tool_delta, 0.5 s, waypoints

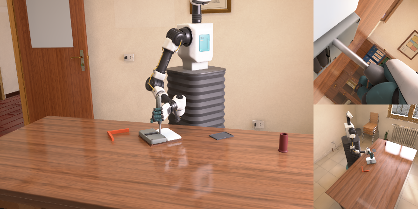R -67 524 1746, -99 12 -8, 10 15 -98, 0, tips 35 64 103, 20 38 68, 6 37 68, -10 33 64, -22 31 62. Base. Camera 653, -1 25 97, 100 4 0

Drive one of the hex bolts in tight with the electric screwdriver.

R504500500500500500500t499501499i501508491m500509489r499510487l501508487
